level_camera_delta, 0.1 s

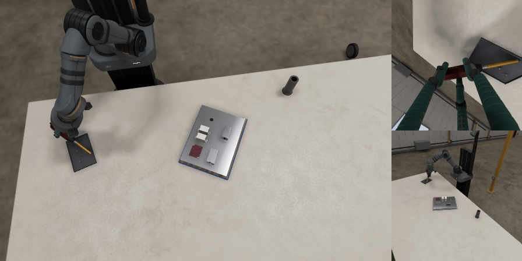R -561 927 407, -53 85 7, 85 53 0, 45. Base. Camera 1002, -2 92 40, 100 2 0

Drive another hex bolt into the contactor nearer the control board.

R505500487500500500485 B500500500
